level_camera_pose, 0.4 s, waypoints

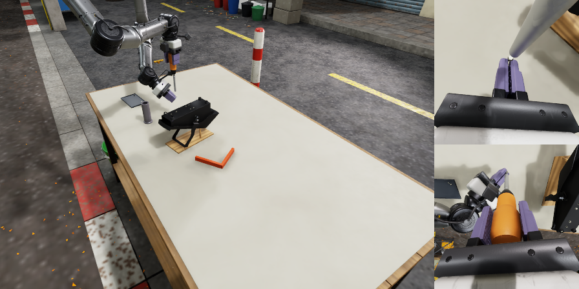R -217 484 1308, 0 100 1, 79 0 -62, 37. L -235 691 1312, 74 66 -17, -22 0 -97, 2. Base. Camera 788, 0 61 80, 100 0 0
R446621577500600501579500438037 L441673578574566483478500403002 B500500500

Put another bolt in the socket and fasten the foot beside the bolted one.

R446621577500600501579500438000 L441671578573566481475500403000
